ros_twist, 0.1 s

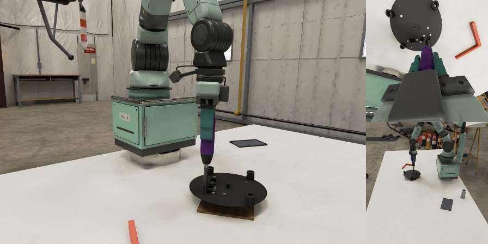R 373 -113 946, 0 -1 -100, 61 -79 1, 33. Camera 806 -572 1091, -74 65 -19, 66 75 2

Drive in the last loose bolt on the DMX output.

twist: {linear: {x: 0.000, y: 0.000, z: 0.000}, angular: {x: 0.00, y: 0.00, z: 0.00}}
gripper: {position: 0.000}
